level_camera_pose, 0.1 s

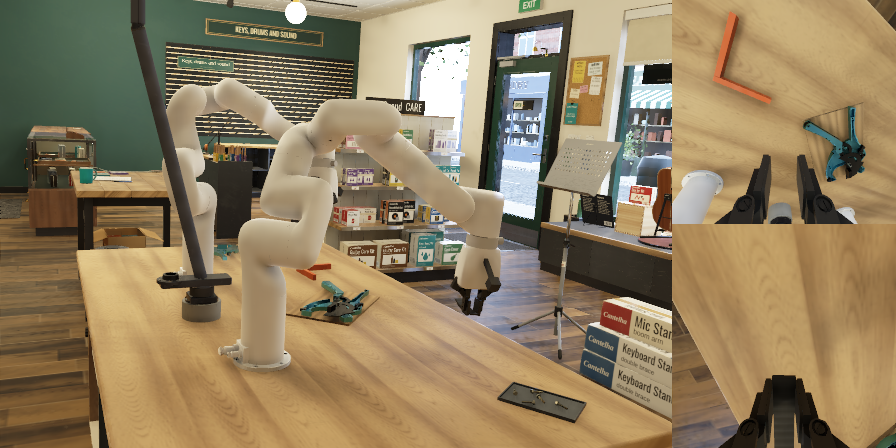R 360 434 1467, -5 100 3, -98 -4 -18, 21. L -35 310 1967, 0 98 -17, 81 -10 -58, 26. Camera 1293, 1 17 99, 100 -6 0
R590609617495600503402496482021 L491578742500598483581490442026

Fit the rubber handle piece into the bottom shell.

R582604625485598511409490460011 L497574731499596472580484443024
